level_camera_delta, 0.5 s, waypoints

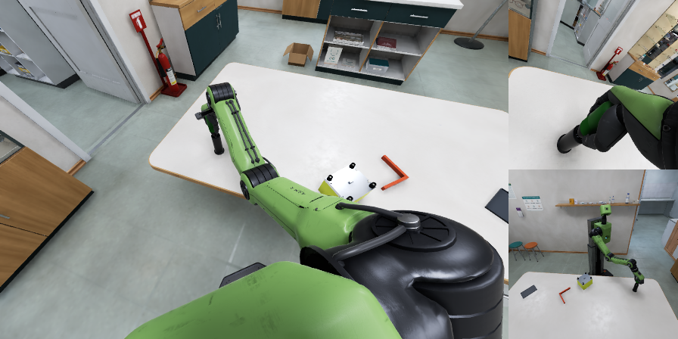R -165 524 562, 2 100 1, -57 0 82, 28, tips 16 22 124, 24 66 125, 7 64 125, -10 43 56. Base. Head -22 56. Camera 1435, 0 83 56, 100 0 0

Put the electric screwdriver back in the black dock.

R499511499500500500485t503533489i497480493m499487494r500499500 B500500500 E500499
